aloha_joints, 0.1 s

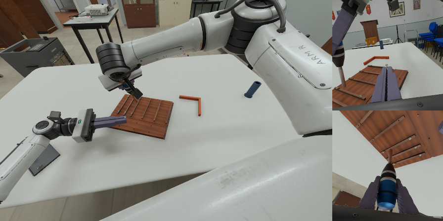R joints 105 11 -105 94 -119 73 -104, 598 1 175, 67 0 -74, -18 97 -17, 37. L joints 35 38 -42 82 132 -69 92, 460 51 104, -8 -99 -13, -100 8 0, 2. Torso joints 287. Base. Head -20 50. Camera 143 -26 491, 60 -22 -77, -34 -94 0
[0.603, 0.670, -0.734, 1.436, 2.300, -1.203, 1.612, 0.01, 1.840, 0.195, -1.839, 1.634, -2.075, 1.279, -1.815, 0.29, 0.287, 0.000, 0.000, 0.000, -0.348, 0.874]

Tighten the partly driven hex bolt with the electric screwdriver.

[0.603, 0.670, -0.734, 1.437, 2.300, -1.202, 1.612, 0.00, 1.842, 0.180, -1.769, 1.604, -1.957, 1.329, -1.770, 0.21, 0.287, 0.000, 0.000, 0.000, -0.348, 0.874]
